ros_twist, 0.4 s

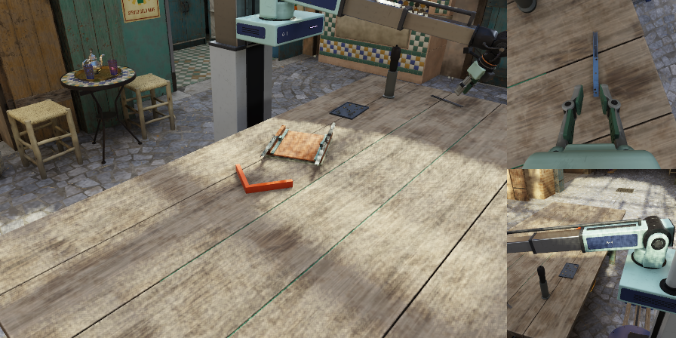R 815 217 71, -46 15 -87, 32 95 -1, 29. Base. Camera 1290 -1474 610, -60 63 -50, 73 68 0

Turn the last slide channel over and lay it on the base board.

twist: {linear: {x: 0.005, y: 0.006, z: -0.043}, angular: {x: 0.01, y: 0.00, z: 0.00}}
gripper: {position: 0.029}
cmd_vel: {linear: {x: 0.000, y: 0.000}, angular: {z: 0.000}}
